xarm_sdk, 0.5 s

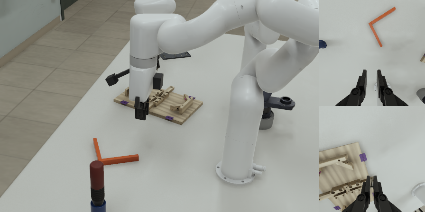R 451 -138 123, -16 -16 -98, -48 -85 21, 6. L 353 405 230, 0 1 -100, 0 -100 -1, 22. Camera 65 1464 896, 19 -84 -51, -97 -24 4
right.set_servo_cartesian([450.7, -138.0, 122.6, 167.6, 3.2, -30.0])
right.set_gripper_position(60)
left.set_servo_cartesian([352.6, 405.2, 230.0, -179.7, 0.0, -0.1])
left.set_gripper_position(209)

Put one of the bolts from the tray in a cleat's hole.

right.set_servo_cartesian([450.7, -22.8, 106.0, 177.5, 23.3, -19.6])
right.set_gripper_position(51)
left.set_servo_cartesian([352.4, 405.3, 229.9, -179.8, 0.0, -0.1])
